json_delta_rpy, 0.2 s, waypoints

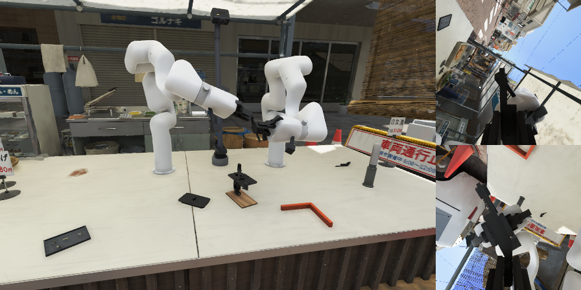R 482 -15 376, 1 91 -42, -86 -20 -46, 8. L 507 37 332, 16 -98 13, 52 20 83, 16. Camera 1206 -245 491, -94 18 -29, 18 98 2

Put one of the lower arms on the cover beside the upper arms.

{"right": {"position": {"x": 0.1, "y": -0.2, "z": 0.2}, "rotation": {"roll": 0.0, "pitch": -0.1, "yaw": 0.0}, "grip": 0.00}, "left": {"position": {"x": -0.4, "y": -0.2, "z": 0.0}, "rotation": {"roll": 0.0, "pitch": 0.0, "yaw": -0.3}, "grip": 0.36}}
